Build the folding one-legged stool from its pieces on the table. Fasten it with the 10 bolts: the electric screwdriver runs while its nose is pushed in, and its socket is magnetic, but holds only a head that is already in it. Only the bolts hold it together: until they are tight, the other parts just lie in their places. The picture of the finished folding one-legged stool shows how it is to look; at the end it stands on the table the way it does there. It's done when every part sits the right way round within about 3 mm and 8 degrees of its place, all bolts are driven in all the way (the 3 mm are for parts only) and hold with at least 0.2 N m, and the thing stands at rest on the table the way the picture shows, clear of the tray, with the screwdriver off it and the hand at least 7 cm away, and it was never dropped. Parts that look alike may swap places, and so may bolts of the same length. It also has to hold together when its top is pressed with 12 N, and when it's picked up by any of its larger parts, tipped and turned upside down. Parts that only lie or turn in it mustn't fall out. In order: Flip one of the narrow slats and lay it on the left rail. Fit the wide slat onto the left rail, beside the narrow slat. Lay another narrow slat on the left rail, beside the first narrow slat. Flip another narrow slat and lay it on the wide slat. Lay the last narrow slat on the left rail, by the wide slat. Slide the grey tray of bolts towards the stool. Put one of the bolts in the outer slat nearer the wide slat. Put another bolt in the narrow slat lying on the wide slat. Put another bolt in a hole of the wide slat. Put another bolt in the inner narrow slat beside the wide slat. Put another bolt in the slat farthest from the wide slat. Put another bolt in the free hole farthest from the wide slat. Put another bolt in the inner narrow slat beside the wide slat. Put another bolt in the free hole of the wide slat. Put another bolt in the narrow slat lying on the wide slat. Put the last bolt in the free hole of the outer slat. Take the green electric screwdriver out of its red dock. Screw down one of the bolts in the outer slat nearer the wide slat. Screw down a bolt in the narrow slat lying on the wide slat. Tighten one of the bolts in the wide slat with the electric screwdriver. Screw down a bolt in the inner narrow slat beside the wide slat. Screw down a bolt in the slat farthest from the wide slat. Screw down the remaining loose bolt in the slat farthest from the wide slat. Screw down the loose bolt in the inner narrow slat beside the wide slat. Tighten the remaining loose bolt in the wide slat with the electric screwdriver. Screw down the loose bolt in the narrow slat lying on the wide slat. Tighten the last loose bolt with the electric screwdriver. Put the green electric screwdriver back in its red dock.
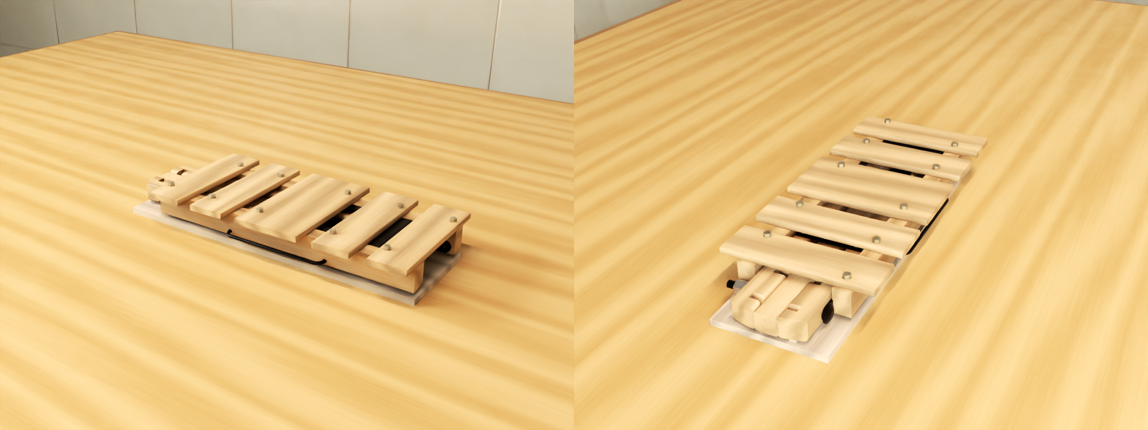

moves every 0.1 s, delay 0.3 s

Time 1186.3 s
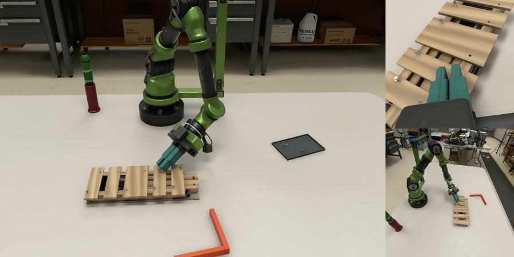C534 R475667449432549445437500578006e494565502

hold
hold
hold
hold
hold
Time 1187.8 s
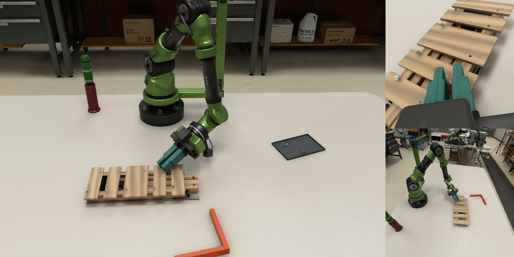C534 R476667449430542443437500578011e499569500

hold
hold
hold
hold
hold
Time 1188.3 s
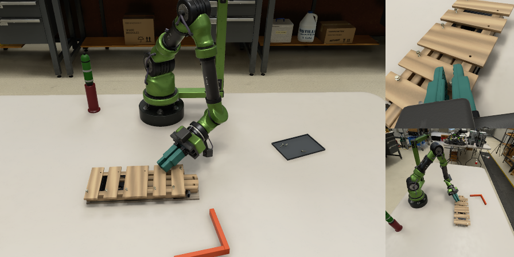C534 R476667449430542443437500578011e499569500

hold
hold
hold
hold
hold
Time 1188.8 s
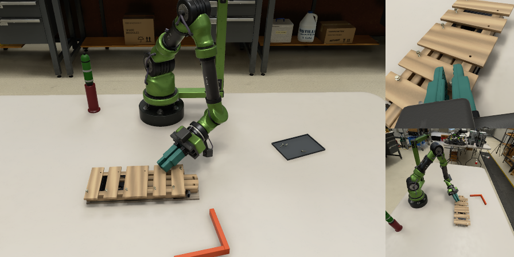C534 R476667449430542443437500578011e499569500

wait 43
R500495500501500499500
R500486501502500498500
R502479503506500494500
R508474506511501487500
R520475509513503483500
R536482512512505483500
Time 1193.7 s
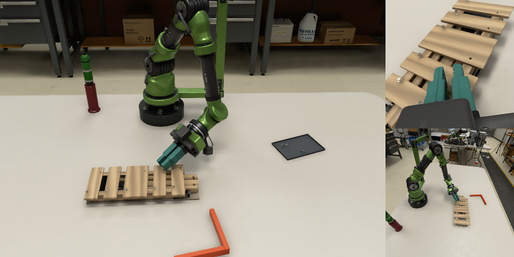C534 R476664449430544443437500578011e497566502

R546489514511507486500
R550494516509508488500
R551497517507509489500
R552500518507509489500
R553502517507509489500
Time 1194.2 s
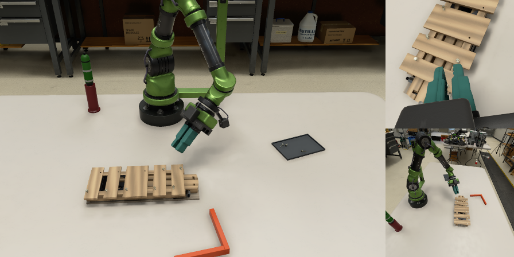C534 R490654454442571459442500582011e486556515

R554502516506508489500
R554502516505508489500
R554503518505509488500
R552505518505509488500
R550507516504509488500e514513488
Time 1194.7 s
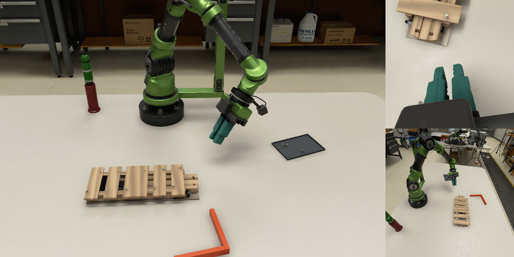C534 R518653463453585477456500590011e492559512

R551510515504508488500
R553511514503508488500
R553512515503508488500
R551513515503508488500
R550515514502508488500
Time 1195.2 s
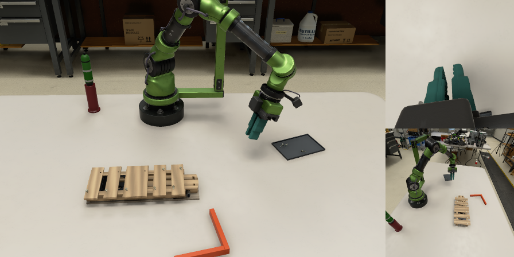C534 R546656472470595491471500596011e501565506

R550518512501509487500
R545521510501508488500e517520492
R538521509501506491500
R526520506500504493500
R512518503
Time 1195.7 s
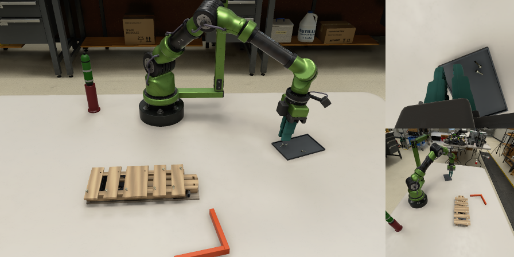C534 R573664480490600499486500599011e511575503

R502514500
R500507500
R501502501
hold
hold
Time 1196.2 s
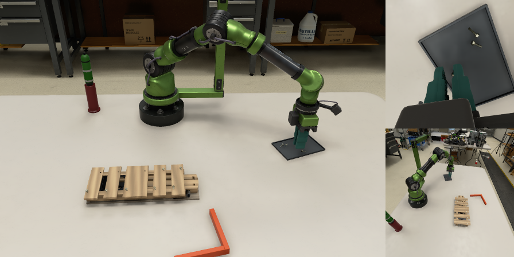C534 R585673483500600500492500600011e517582501

hold
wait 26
R501504500499501500500
R503510501498503500500
R503512502497504500500
R502510502496503500500
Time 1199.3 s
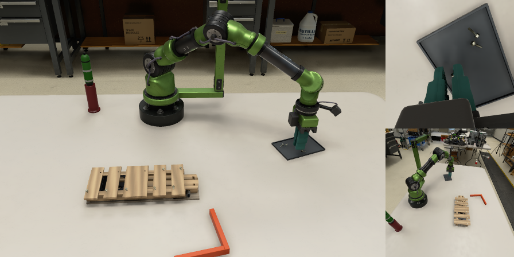C534 R585674483500600499492501600011e517582501

R501507501496501500500
R501505501496500500500
R501504500
R500502500
hold
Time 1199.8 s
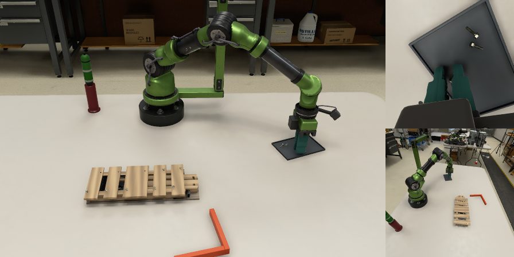C534 R586679484500600493497507600011e520583503

R500501500500500500497
hold
hold
R500501498499500500497
hold
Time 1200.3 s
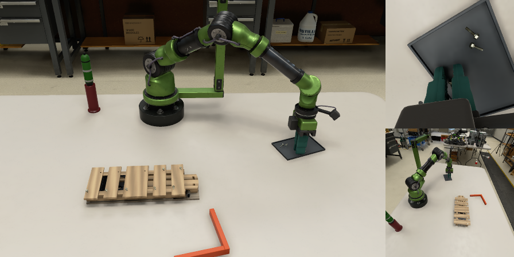C534 R586679484500600492497508600011e521583504

hold
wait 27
R500498500
R500490501
R498479500
R491470497502499501500
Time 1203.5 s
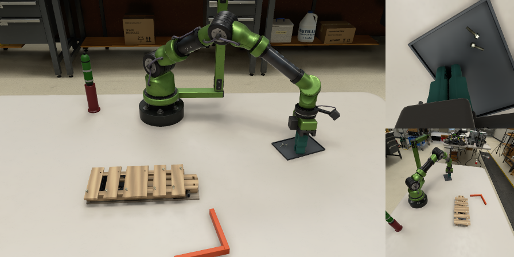C534 R586679484500600491497509600006e521583504

R480467493503497503500
R465473489504495506500e475481495
R454480488504493508500
R449483486503493509500
R449483486502493509500
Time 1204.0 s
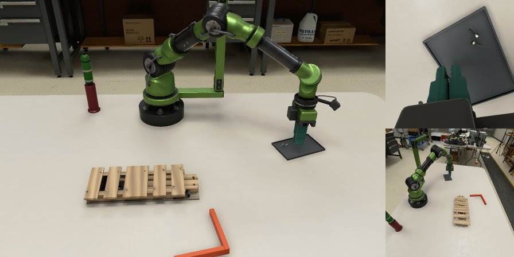C534 R582668482498600493495507600006e515577505

R449485485501493510500
R448487486500493510500
R447489486499492509500e476484507
R447491486498492509500
R447493486497492509500
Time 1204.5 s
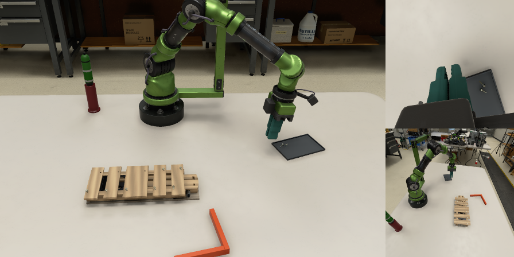C534 R556658475484599496482501598006e502567505

R446494486497492509500
R446493485497492509500
R445493484497493508500
R446494484497493508500
R447496485497492509500
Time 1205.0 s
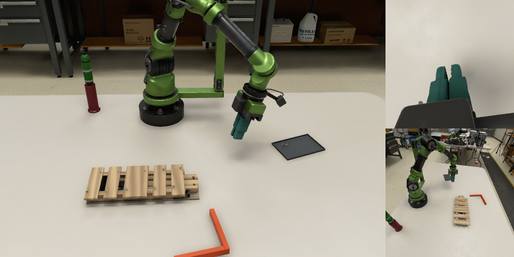C534 R528654468470595489467500595006e490559511

R448498484496492509500
R449500484496492508500
R448502484496492508500
R448503484495492508500
R447505484495493507500
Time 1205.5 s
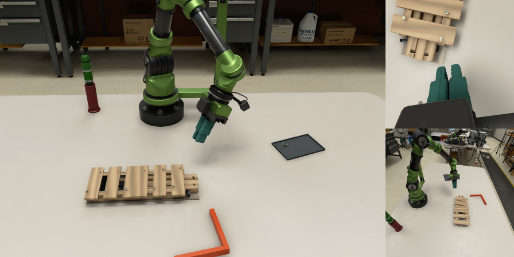C534 R500651460458588479454500589006e482554518

R448507484495493507500
R452509484494493507500
R461513485494494507500
R476519490495496507500e500508478
R490523495496498506500
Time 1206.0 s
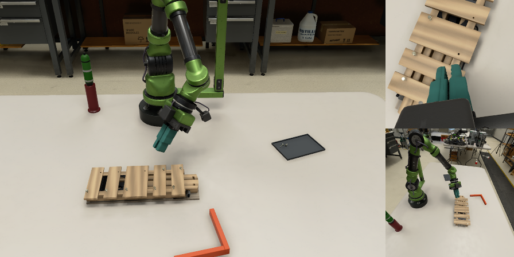C534 R472654451451580465442500582006e476552521

R499519498497500503500
R501513500498500501500
R501507500499500501500
hold
R501501499
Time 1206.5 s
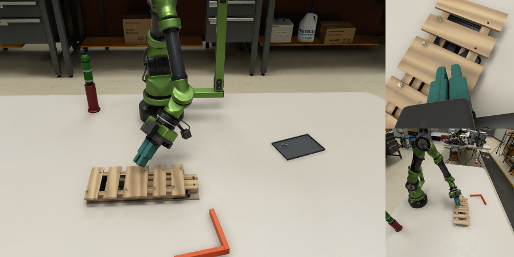C534 R460663447445571456437500578006e477556511

hold
R500500500
hold
hold
hold
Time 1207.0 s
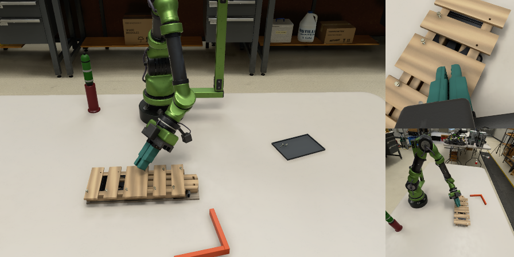C534 R460665447445571456437500578006e478557509

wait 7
R501502501
R501505502
R501505503
R500504502
R500502501498500502500
R500500501496500505500
R500500501494500507500
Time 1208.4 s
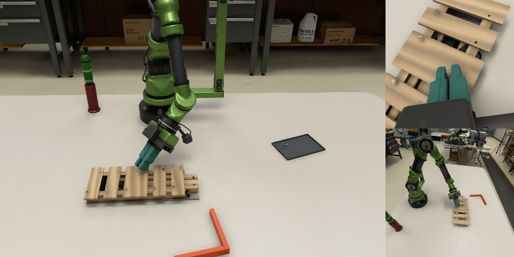C534 R461666448445571456437500578006e478558508

R500500501493500508500
R501500501493500510500
R501500502492501511500
R502501502492500510500
R502501502492500509500
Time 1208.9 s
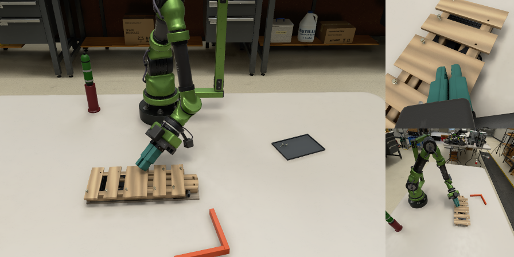C534 R461666448438559449437500578006e482560505

R501501501495500507500
hold
hold
hold
hold
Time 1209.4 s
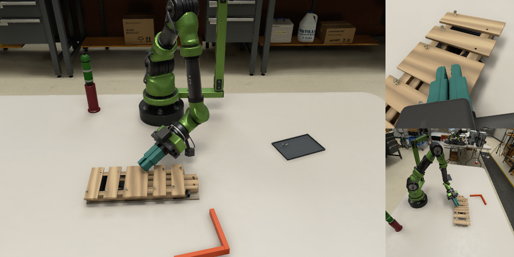C534 R462666449430542443437500577006e492567499

hold
hold
R500501500500500500505
hold
hold
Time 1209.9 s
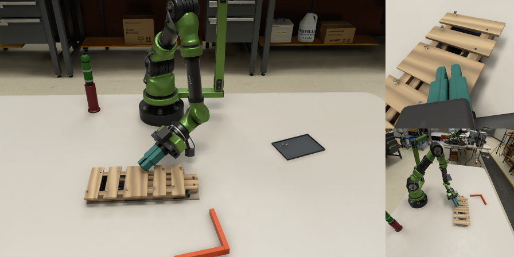C534 R462666449430542443437500578006e492567498

hold
hold
hold
hold
hold
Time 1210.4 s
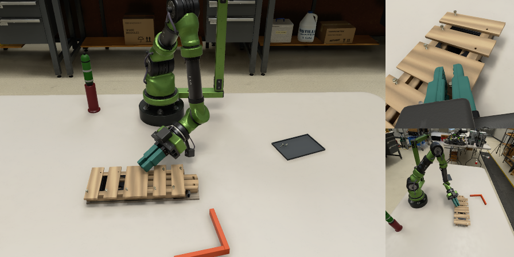C534 R462666449430542443437500578011e492567498

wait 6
R500494501501500499500
R501485502502500497500
R505477504506500492500
R511473508512499486500
R525475511515492483504
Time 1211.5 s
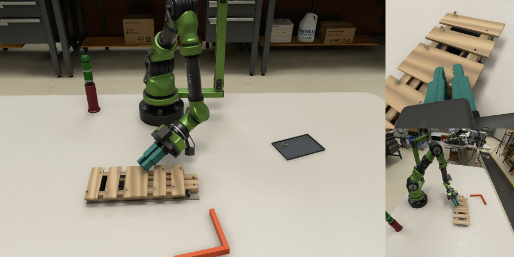C534 R462665449430543443437500578011e491566499

R543482513514483485500
R555489515512477489507
R559493516511474492500
R559497517511473493507
R558500517512473494500
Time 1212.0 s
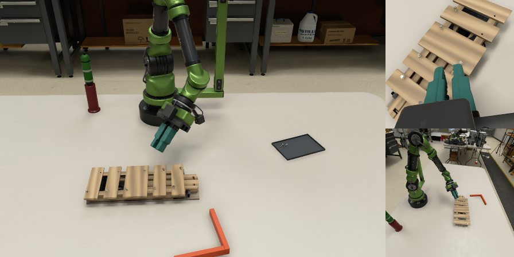C534 R476653454453569446425500566011e478552523

R557503517512474496500
R556504516512474497500
R557506517513473498500
R558506518513473499500
R557507519513473500500
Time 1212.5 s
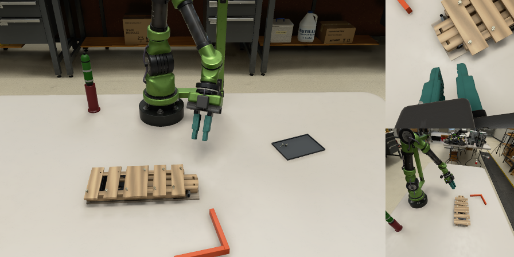C534 R506652463487584447403500524020e476549534

R556510519513473501500
R555512520512474503500
R555512522512474504500
R554512522511474505500
R552515521511474505500
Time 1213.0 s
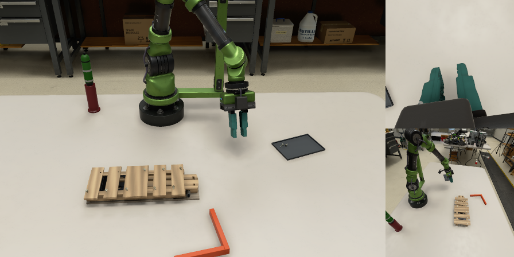C534 R536656472508594467403500475020e481551526

R549517521510474506500
R547518519509474507500
R543518517507476507500
R536520514506480507500
R525520510504487505500
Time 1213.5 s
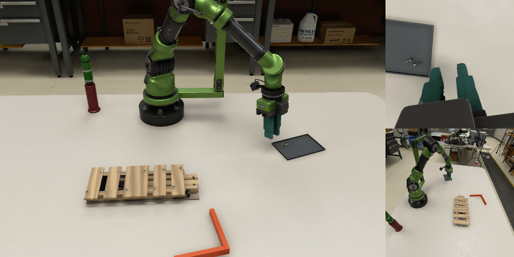C534 R564663484508599491426500433020e495562508

R512518504502494502500
R503512500
R500506499
hold
hold
